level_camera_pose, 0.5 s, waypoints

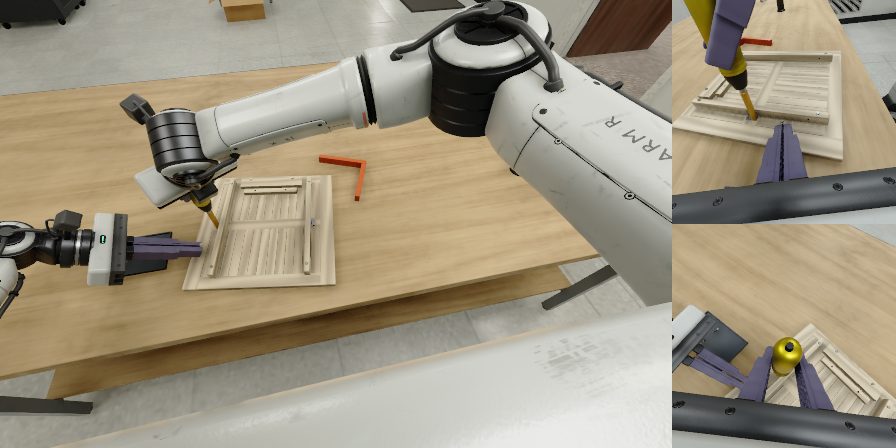R -273 401 364, -41 78 46, 74 0 67, 32. L -300 513 295, 76 57 31, 37 0 -93, 2. Base. Head -12 55. Camera 540, 0 82 58, 100 0 0
R432600341459578546574500567032 L425628324576557531537500407002 B500500500 E500500

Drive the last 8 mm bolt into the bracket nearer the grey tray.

R432597341459579546574500567000 L425629324576558530537500407000
